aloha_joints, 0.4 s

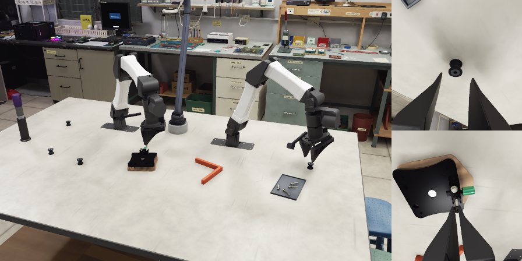R joints 51 28 76 72 86 -58, 324 -16 84, -3 8 -100, -95 -32 0, 7. L joints -69 21 94 59 106 62, 183 649 54, -21 20 -96, -73 -68 2, 44. Camera 1578 656 777, -86 -30 -41, -33 94 -1
[-1.209, 0.364, 1.640, 1.023, 1.844, 1.089, 0.59, 0.885, 0.497, 1.335, 1.262, 1.495, -1.015, 0.09]

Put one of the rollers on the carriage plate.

[-1.209, 0.364, 1.640, 1.023, 1.844, 1.089, 0.59, 0.885, 0.518, 1.335, 1.262, 1.495, -1.015, 0.00]
